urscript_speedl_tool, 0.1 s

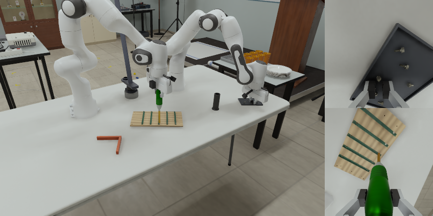R -18 574 1178, -1 100 -1, 56 -1 -83, 36. L 627 769 1452, 0 100 0, -48 0 88, 11. Camera 786, 0 49 87, 100 0 0

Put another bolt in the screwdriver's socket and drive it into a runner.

speedl(in_tool([0.000, 0.000, 0.010, 0.00, 0.00, 0.00]), a=5) # right
rq_move(254) # right
speedl(in_tool([0.002, 0.000, 0.011, 0.00, 0.00, 0.00]), a=5) # left
rq_move(221) # left
